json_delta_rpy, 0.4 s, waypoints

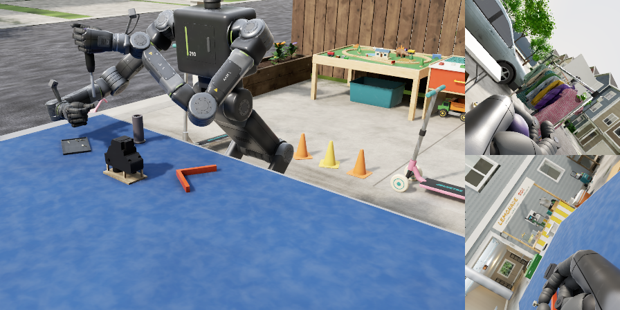R 481 -126 928, -55 82 17, 83 56 -1, 0, tips 17 40 106, 19 53 108, 7 44 69, -10 41 61, -22 40 56. L 491 -184 1181, 25 -96 11, -96 -26 -12, 0, tips 36 -63 103, 20 -36 70, 5 -34 69, -9 -31 65, -22 -31 60. Base. Camera 1397 1328 1423, -69 -62 -38, -66 75 0

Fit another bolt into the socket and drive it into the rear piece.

{"right": {"position": {"x": -6.4, "y": 9.6, "z": 12.0}, "rotation": {"roll": 1.6, "pitch": -0.1, "yaw": 0.5}, "thumb": {"thumb_x": 0.5, "thumb_y": 0.8, "thumb_z": -0.6}, "index": {"index_x": 0.0, "index_y": -2.0, "index_z": -1.0}, "middle": {"middle_x": 0.0, "middle_y": 0.1, "middle_z": 0.2}, "ring": {"ring_x": 0.0, "ring_y": 0.0, "ring_z": 0.1}, "little": {"little_x": 0.3, "little_y": -0.2, "little_z": -0.7}}, "left": {"position": {"x": -0.9, "y": -0.7, "z": -4.7}, "rotation": {"roll": 0.4, "pitch": 0.0, "yaw": 0.0}, "thumb": {"thumb_x": -1.0, "thumb_y": -2.1, "thumb_z": -0.6}, "index": {"index_x": 1.7, "index_y": -9.8, "index_z": -14.7}, "middle": {"middle_x": -0.7, "middle_y": -10.1, "middle_z": -7.9}, "ring": {"ring_x": -1.1, "ring_y": -11.0, "ring_z": -10.0}, "little": {"little_x": 0.1, "little_y": -8.2, "little_z": -12.7}}, "base": {"forward": 0.0, "left": 0.1, "turn_left": 0.0}}
